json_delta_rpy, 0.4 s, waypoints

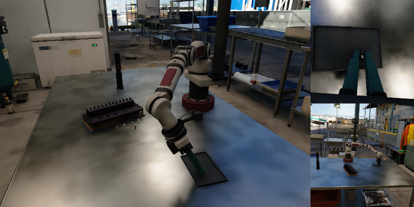R 240 487 24, -48 19 -85, 16 98 13, 11. Camera 518 965 480, -25 -88 -40, -96 29 -2

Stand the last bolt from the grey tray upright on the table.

{"arm": {"position": {"x": 13.9, "y": -23.8, "z": 21.3}, "rotation": {"roll": -2.1, "pitch": -4.9, "yaw": -2.8}, "grip": 0.10}}
